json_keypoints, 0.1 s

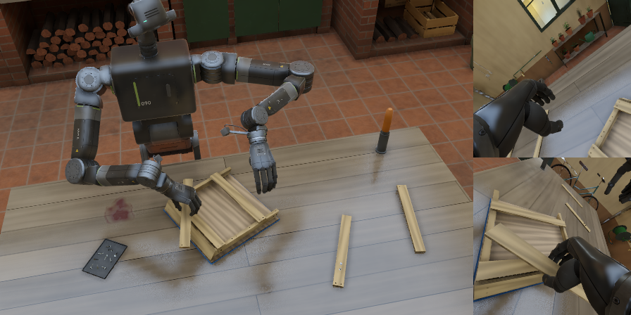R 396 56 113, 0 -1 -100, 12 99 -1, 30, tips 15 23 124, 21 68 125, 5 68 125, -13 68 121, -28 64 110. L 489 303 273, 26 -1 -97, -97 0 -26, 48, tips 15 -16 125, 21 -78 125, 4 -78 126, -13 -79 121, -28 -81 109. Base. Camera 1558 97 1415, -73 9 -68, 17 99 -4
{"right": {"points": [396.4, 57.3, 232.9, 393.5, 30.7, 113.3, 399.4, 80.7, 112.6], "thumb": [15.2, 22.8, 124.1], "index": [20.7, 68.0, 125.5], "middle": [4.6, 68.4, 124.9], "ring": [-12.6, 68.3, 121.4], "little": [-27.5, 64.5, 109.6]}, "left": {"points": [458.6, 304.0, 388.6, 456.7, 303.5, 263.9, 522.1, 303.2, 281.3], "thumb": [14.7, -15.8, 124.8], "index": [21.1, -78.3, 125.4], "middle": [3.7, -78.5, 125.7], "ring": [-13.0, -79.1, 121.1], "little": [-27.6, -81.1, 109.2]}, "base": [0.0, 0.0, 0.000]}

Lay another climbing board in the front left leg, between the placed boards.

{"right": {"points": [378.8, 107.0, 233.4, 381.9, 88.5, 113.6, 375.0, 123.6, 113.3], "thumb": [15.3, 36.9, 121.1], "index": [21.0, 60.7, 123.8], "middle": [3.9, 64.7, 124.4], "ring": [-12.3, 66.6, 120.9]}, "left": {"points": [458.5, 303.8, 388.6, 456.7, 303.4, 263.9, 522.0, 303.1, 281.3], "thumb": [14.8, -15.6, 124.8], "index": [21.1, -78.2, 126.1], "middle": [3.7, -78.5, 125.6], "ring": [-13.0, -79.2, 121.1], "little": [-27.5, -81.3, 109.1]}}
